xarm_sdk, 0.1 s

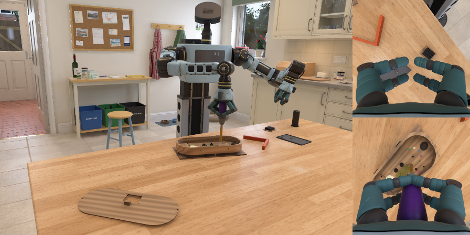R 555 -136 924, 1 -2 -100, 76 64 0, 0, tips 19 -5 106, 19 6 105, -19 14 107, -19 -13 108. L 403 291 933, -17 -30 -94, -86 50 0, 8, tips 19 12 109, 19 -12 109, -19 -12 109, -19 12 109. Base. Camera 1630 -737 1228, -91 32 -25, 33 94 2
right.set_servo_cartesian([555.1, -136.5, 923.5, -179.9, 1.3, 130.1])
right.set_gripper_position(0)
right.move_thumb(18.6, -4.9, 105.6)
right.move_index(18.6, 6.1, 105.2)
right.move_middle(-18.6, 14.1, 107.5)
right.move_ring(-18.6, -13.3, 107.7)
left.set_servo_cartesian([402.6, 290.8, 932.8, -180.0, -20.1, -120.2])
left.set_gripper_position(59)
left.move_thumb(18.6, 12.0, 109.1)
left.move_index(18.6, -11.9, 109.4)
left.move_middle(-18.6, -12.3, 108.6)
left.move_ring(-18.6, 12.1, 108.7)
base.move(0.0, 0.0, 0.0)

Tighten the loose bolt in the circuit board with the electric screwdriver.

right.set_servo_cartesian([554.9, -137.1, 924.0, -179.9, 1.3, 130.1])
right.move_thumb(18.6, 1.8, 100.4)
right.move_index(18.6, -4.3, 95.8)
right.move_middle(-18.6, -1.0, 94.6)
right.move_ring(-18.6, 1.2, 95.8)
left.set_servo_cartesian([402.6, 290.9, 932.7, -180.0, -20.1, -120.2])
left.move_index(18.6, -12.4, 108.9)
left.move_middle(-18.6, -12.3, 108.7)
left.move_ring(-18.6, 12.1, 108.8)
